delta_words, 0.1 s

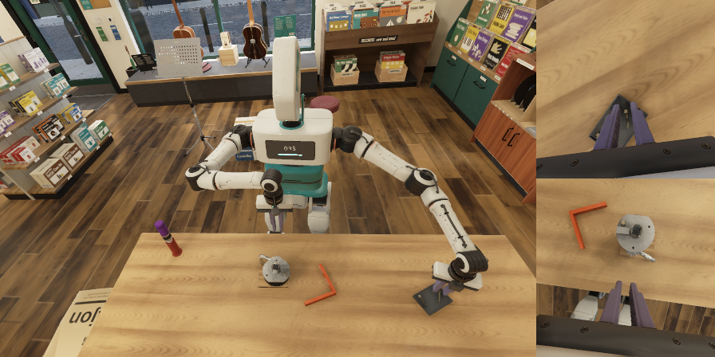R -45 828 612, 0 100 0, -100 0 7, 16. L 549 1014 416, 5 99 11, 92 0 -39, 22. Base. Camera 1038, -7 67 74, 99 10 0

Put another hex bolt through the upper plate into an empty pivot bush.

R right 0 L down 3 tipaway 0 B500500500
